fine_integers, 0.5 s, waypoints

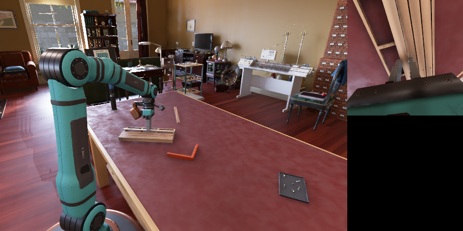R 590 -12 43, -17 -4 -98, -94 -29 17, 20. Base. Camera -353 -579 578, 85 36 -38, 39 -92 0
59016,-1184,4273,24163,-17873,-1723,1999,0,0,0

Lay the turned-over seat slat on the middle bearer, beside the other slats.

59064,-1103,3725,24164,-17870,-1710,1716,-2,-1,-1
